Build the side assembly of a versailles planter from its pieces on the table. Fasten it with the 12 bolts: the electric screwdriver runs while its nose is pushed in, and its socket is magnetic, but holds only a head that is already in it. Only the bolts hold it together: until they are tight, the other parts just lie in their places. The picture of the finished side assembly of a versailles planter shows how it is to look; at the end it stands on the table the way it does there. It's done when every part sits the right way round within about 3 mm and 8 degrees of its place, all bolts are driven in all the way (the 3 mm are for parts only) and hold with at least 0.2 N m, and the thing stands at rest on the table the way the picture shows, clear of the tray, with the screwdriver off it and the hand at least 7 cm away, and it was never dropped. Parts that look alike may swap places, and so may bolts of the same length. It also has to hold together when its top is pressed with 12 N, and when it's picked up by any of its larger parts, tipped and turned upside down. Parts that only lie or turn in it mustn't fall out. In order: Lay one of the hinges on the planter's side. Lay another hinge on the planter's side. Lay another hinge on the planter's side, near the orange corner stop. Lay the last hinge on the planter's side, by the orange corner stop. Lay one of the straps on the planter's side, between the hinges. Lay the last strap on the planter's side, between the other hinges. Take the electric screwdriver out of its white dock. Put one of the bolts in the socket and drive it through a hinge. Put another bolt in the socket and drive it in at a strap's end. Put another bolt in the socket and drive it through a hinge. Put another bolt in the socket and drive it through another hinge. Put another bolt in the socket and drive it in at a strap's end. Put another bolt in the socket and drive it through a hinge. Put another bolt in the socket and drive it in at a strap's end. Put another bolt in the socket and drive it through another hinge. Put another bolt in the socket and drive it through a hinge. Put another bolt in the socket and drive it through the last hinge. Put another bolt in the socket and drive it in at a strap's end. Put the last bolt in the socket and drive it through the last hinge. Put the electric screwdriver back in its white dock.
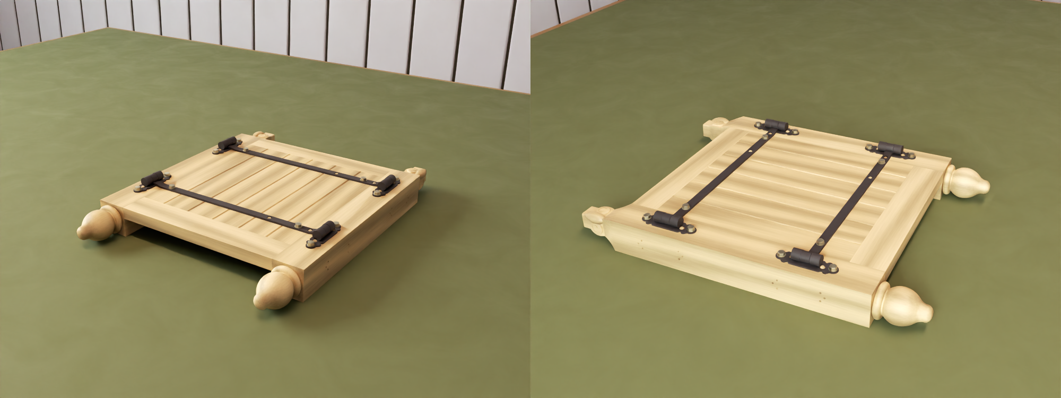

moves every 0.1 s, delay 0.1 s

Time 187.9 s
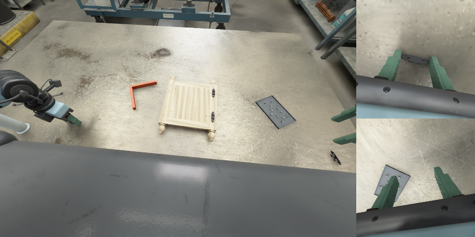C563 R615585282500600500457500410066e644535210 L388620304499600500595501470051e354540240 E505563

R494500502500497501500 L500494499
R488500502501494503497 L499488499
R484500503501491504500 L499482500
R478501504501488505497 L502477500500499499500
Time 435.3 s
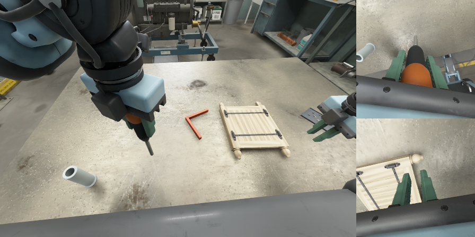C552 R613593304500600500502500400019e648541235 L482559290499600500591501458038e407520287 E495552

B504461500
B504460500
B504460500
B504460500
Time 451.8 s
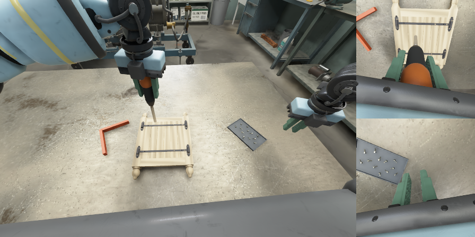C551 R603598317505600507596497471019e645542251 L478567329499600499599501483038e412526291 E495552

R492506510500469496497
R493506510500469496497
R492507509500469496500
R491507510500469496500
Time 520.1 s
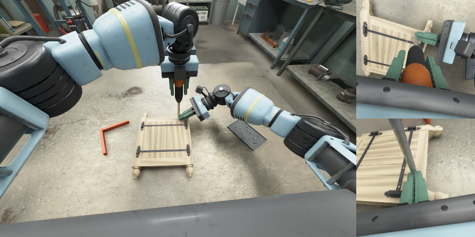C551 R502617344415547478475500597002e593576295 L501578345499600499600501509038e442531297 E495552

L500501500500489500500
L500501501500489500500
L500501500500489500500
L500501500500488500500
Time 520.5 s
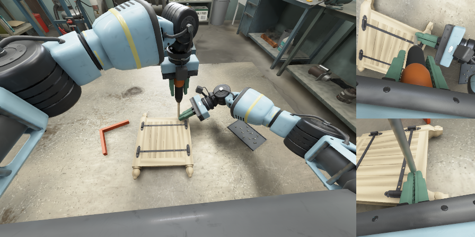C551 R502617344415547478475500597002e593576295 L501578344499600500597501523038e442531297 E495552

L500501500500488500500
L500501500500489500500
L500501500500491500500
L500501500500494500500
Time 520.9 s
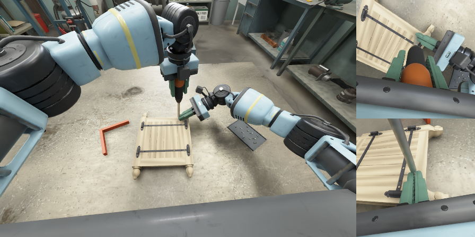C551 R502617344415547478475500597002e593576295 L501578344499600500592501539038e441531297 E495552

L501501501500499500500
L501501501500503500500
L501501500500504500500
L500501500500504500500
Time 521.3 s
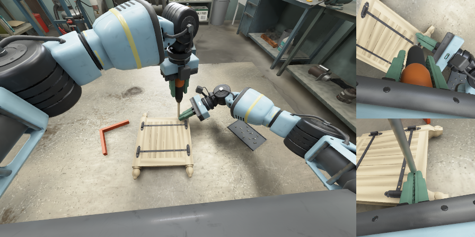C551 R502617344415547478475500597002e593576295 L501578344499600500591501541038e442531297 E495552

hold
L500500501
hold
L501500500
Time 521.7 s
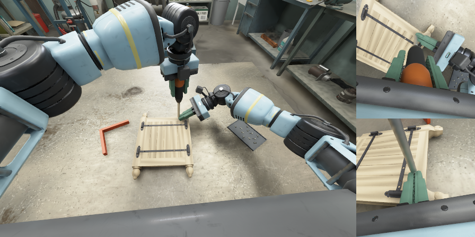C551 R502617344415547478475500597001e593576295 L501578344499600499592501538038e442531297 E495552

hold
hold
hold
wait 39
L500500500500499499500
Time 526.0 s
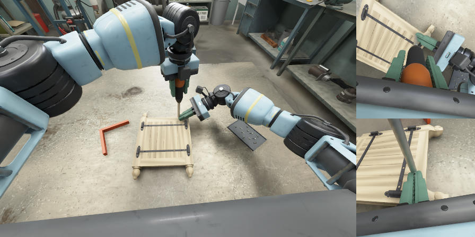C551 R502617344415547478475500597002e593576295 L502578344499600500592501538038e442531297 E495552

L500500501500494499500
L500500501500490500500
L500500500501489500500
L500500500501489500500
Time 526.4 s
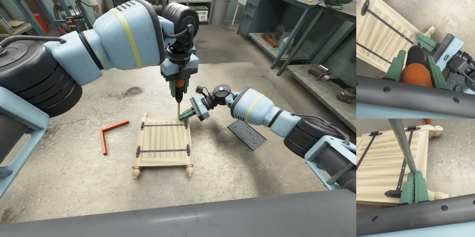C551 R502617344415547478475500597002e593576295 L502579344499600499588501548038e442531297 E495552

L500500500500489500500e499496500
Re499498501 L500499501500489500500
L500499500501489500500e499499500
L499499501501490500500
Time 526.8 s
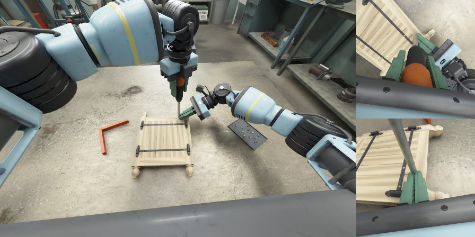C551 R502615344415547478475500597002e593575295 L502577344499600500579501562038e442528296 E495552

L499502500500494500500
L499498501500498500500
L500499501500502500500
L500499501500504500500
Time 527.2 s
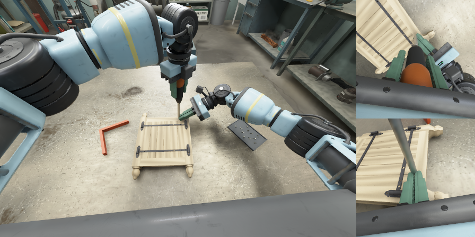C551 R502617344415547478475500597002e593575295 L501579344500600499574501567038e441530297 E495552

L500498500501504501500
L500498501501503500500
L500498501
hold
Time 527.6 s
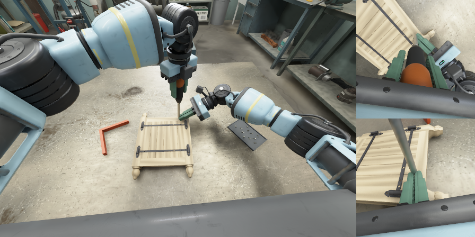C551 R502617344415547478475500597002e593576295 L501579344500600499577501563038e441530297 E495552

hold
hold
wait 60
R500503499500500499514
R500503499500500499507
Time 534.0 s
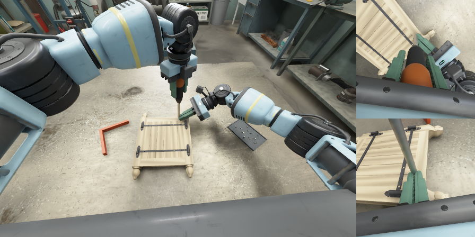C551 R502617344415547478475500597002e593576295 L501579344500600499577501563038e442530297 E495552

hold
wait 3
L500499500
L500498500
R501502500 L500496500
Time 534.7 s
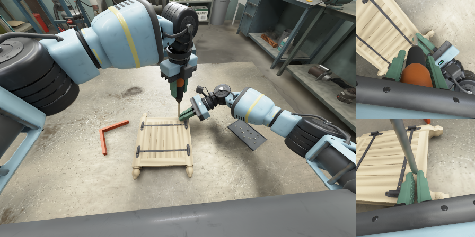C551 R502617344415547478475500597007e593576295 L501578344500600500577500563038e441530297 E495552

R504499501 L501493497500501500500
R509495503 L503491494500503500500
R519486506 L509493488500507500500
R528479509 L514497480500510500500
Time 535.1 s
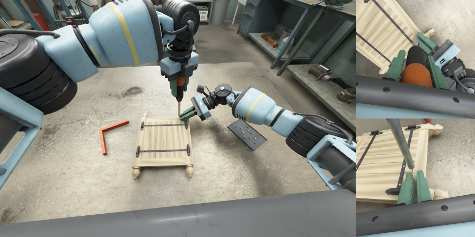C551 R504616344415548478475501597007e594575295 L502576343500600500579500562038e441529296 E495552

R535480506498500496500 L516501477500509500500
R539485501496501491500 L515504478500506500500
R541494496493504484500 L512505483
R542501491491506478500 L508504488499501500500
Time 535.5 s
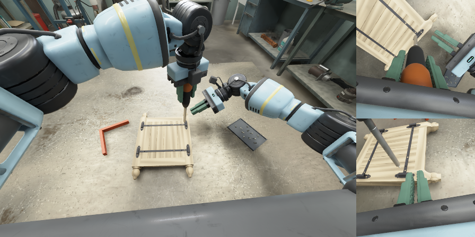C551 R519608347418552477476505597007e603568294 L508576334500600500586500551038e441529296 E495552

R542506490490508473500e520470497 L504501493
R542508491491509471500
R542508491492510471500
R541507490493512471500 L500500500
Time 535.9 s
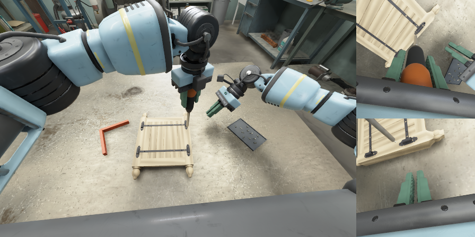C551 R537610343440577477493524597007e612557292 L511578331500600500586501550038e442529296 E495552

R542505491495513471500
R544504491497513471500
R543504491499514472500
R543503492501514472500
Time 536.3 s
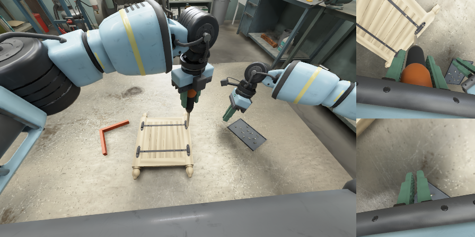C551 R556612339474594478524528593007e617548290 L511578331500600499586501550038e442529296 E495552

R540503493502514473500e503486498
R536503493503514474500
R528506494503511480500
R519509496503507486500
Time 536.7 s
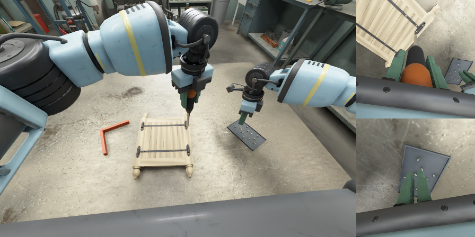C551 R574614335510598483552509585007e619543289 L511579331500600500586500550038e442530297 E495552

R509508498502503493500
R502507498
R499504499
hold
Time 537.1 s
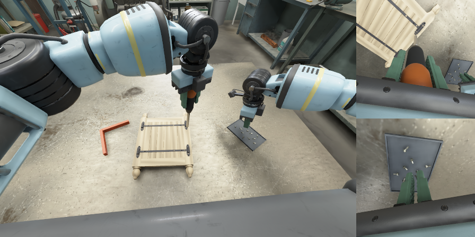C551 R579618334521597485558500581007e619544289 L511579331500600499586501550038e442530297 E495552

hold
R500500500
hold
hold
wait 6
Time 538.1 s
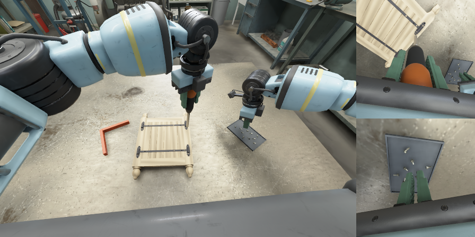C551 R579618334521597485558500581007e619544289 L511579331500600499586501550038e442530297 E495552

hold
hold
hold
hold
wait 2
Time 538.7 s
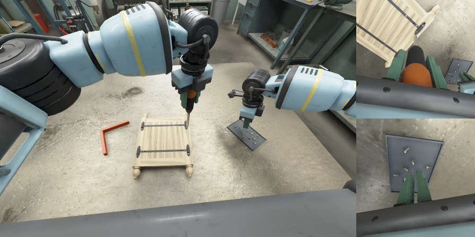C551 R579618334521597485558500581007e619544289 L511579331500600499586501550038e442530297 E495552

hold
hold
hold
hold
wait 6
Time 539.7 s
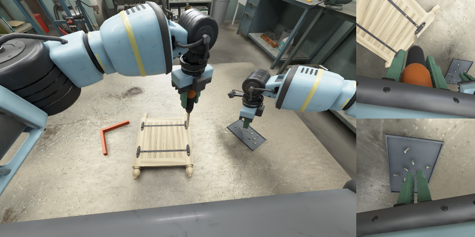C551 R579618334521597485558500581007e619544289 L511579331500600499586501550038e442530297 E495552

hold
hold
hold
hold
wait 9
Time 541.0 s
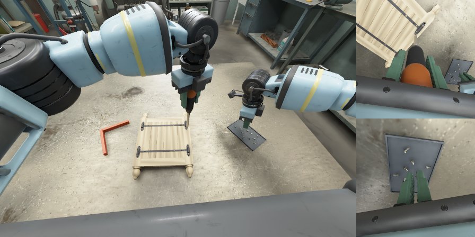C551 R579618334521597485558500581007e619544289 L511579331500600499586501550038e442530297 E495552

hold
hold
hold
hold
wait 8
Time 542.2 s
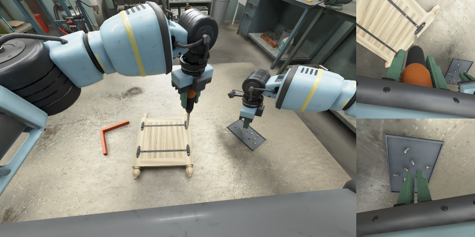C551 R579618334521597485558500581007e619544289 L511579331500600499586501550038e442530297 E495552

hold
hold
hold
hold
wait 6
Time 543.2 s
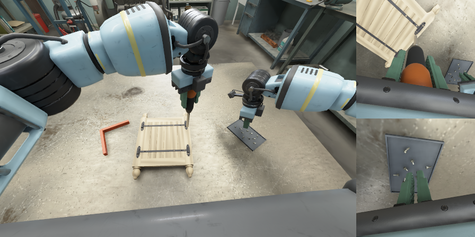C551 R579618334521597485558500581007e619544289 L511579331500600499586501550038e442530297 E495552

hold
hold
hold
hold
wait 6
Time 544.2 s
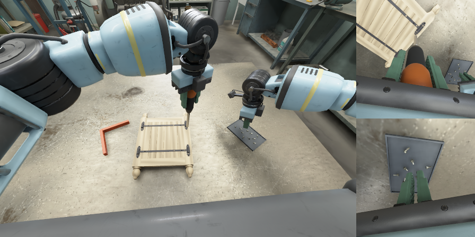C551 R579618334521597485558500581007e619544289 L511579331500600499586501550038e442530297 E495552

hold
hold
hold
hold
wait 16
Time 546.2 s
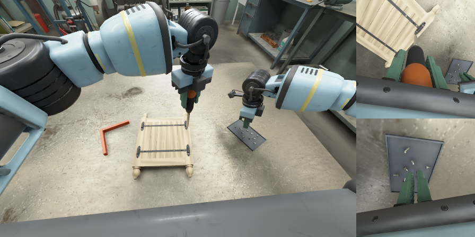C551 R579618334521597485558500581007e619544289 L511579331500600499586501550038e442530297 E495552

hold
hold
hold
hold
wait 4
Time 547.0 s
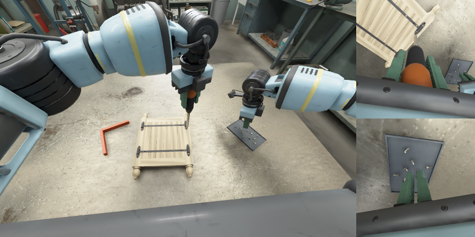C551 R579618334521597485558500581007e619544289 L511579331500600499586501550038e442530297 E495552

hold
hold
hold
hold
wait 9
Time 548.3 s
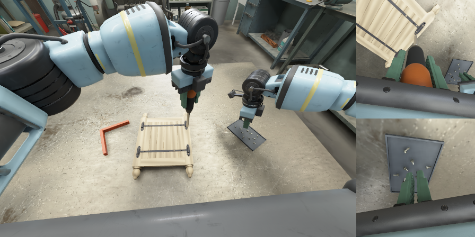C551 R579618334521597485558500581007e619544289 L511579331500600499586501550038e442530297 E495552

hold
hold
hold
hold
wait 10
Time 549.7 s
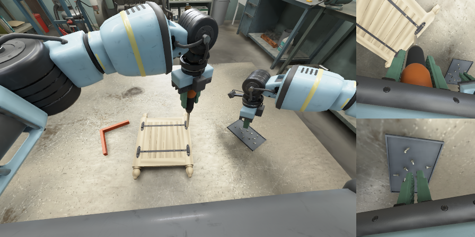C551 R579618334521597485558500581007e619544289 L511579331500600499586501550038e442530297 E495552

hold
hold
hold
hold
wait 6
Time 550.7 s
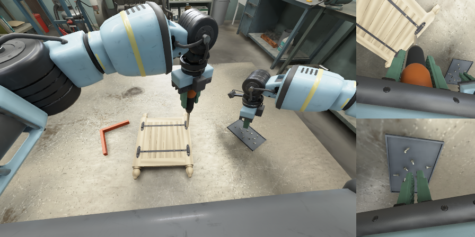C551 R579618334521597485558500581007e619544289 L511579331500600499586501550038e442530297 E495552

hold
hold
hold
hold
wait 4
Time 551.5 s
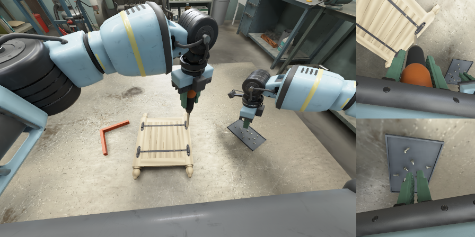C551 R579618334521597485558500581007e619544289 L511579331500600499586501550038e442530297 E495552

hold
hold
hold
hold
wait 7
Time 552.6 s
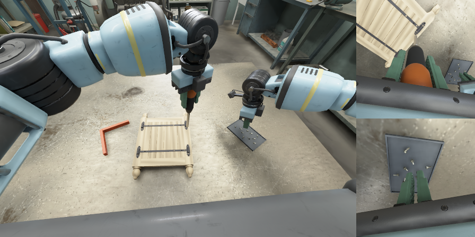C551 R579618334521597485558500581007e619544289 L511579331500600499586501550038e442530297 E495552

hold
hold
hold
hold
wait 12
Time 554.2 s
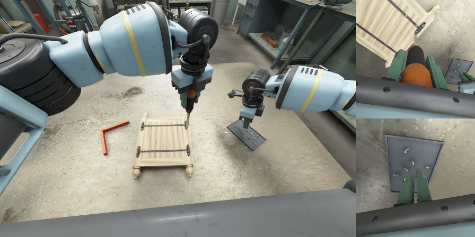C551 R579618334521597485558500581007e619544289 L511579331500600499586501550038e442530297 E495552

hold
hold
hold
hold
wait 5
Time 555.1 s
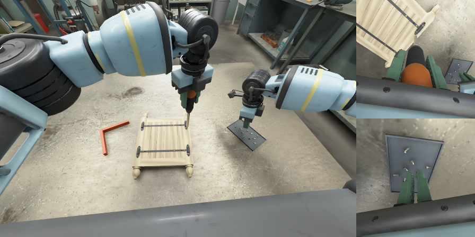C551 R579618334521597485558500581007e619544289 L511579331500600499586501550038e442530297 E495552

hold
hold
hold
hold
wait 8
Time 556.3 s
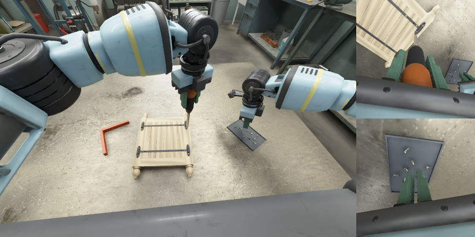C551 R579618334521597485558500581007e619544289 L511579331500600499586501550038e442530297 E495552

hold
hold
hold
hold
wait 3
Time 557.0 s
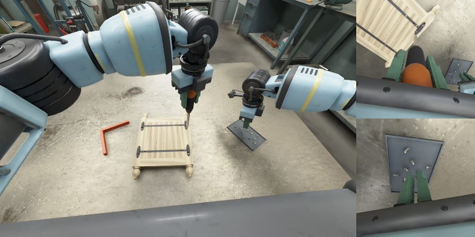C551 R579618334521597485558500581007e619544289 L511579331500600499586501550038e442530297 E495552

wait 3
R500501500 L499500500
R500505500 L499502501
R499510499 L498504502
R499513499 L498506502
R500513499 L499506502
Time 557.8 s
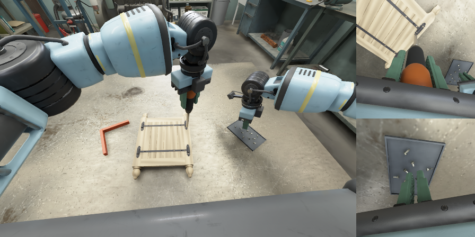C551 R579620334521597485558500582007e618545289 L510580332500600499586501550038e442530297 E495552

R500510499 L500504501
R500506500 L501502500
R501504500 L501501500
L500501499
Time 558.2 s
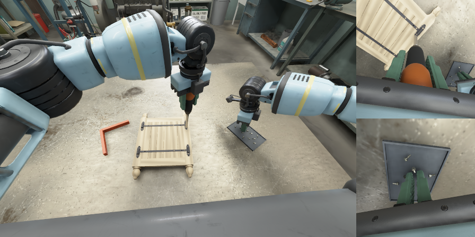C551 R579625334521597485558500581007e618547290 L510582332500600499586501550038e442532297 E495552

R500501500
L500500499
hold
R500501500
hold
L500500500500500500500
hold
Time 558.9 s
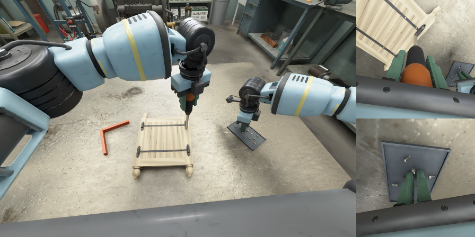C551 R579626334521597485558500581007e618548290 L510583332500600500586500550038e442532297 E495552

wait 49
L499500500
hold
L499500499
L499500499
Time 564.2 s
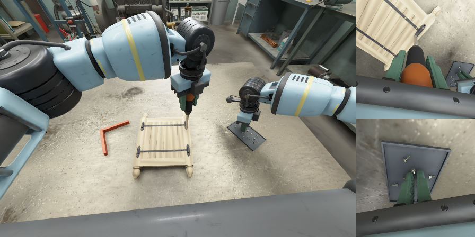C551 R579626334521597485558500581007e618548290 L510583332500600500586500550038e441532297 E495552

hold
hold
hold
hold
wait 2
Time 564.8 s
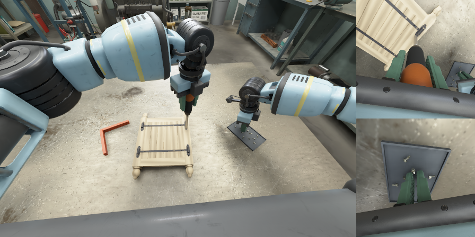C551 R579626334521597485558500581007e618548290 L510583332500600500586500550038e441532297 E495552

hold
L500500501
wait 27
R500501500500500500503
R500501500500500500503
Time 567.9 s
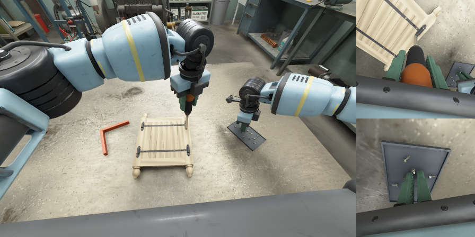C551 R579626334521597485558500581007e618548290 L510583332500600500586500550038e441532297 E495552

R500501500500500500490
hold
hold
hold
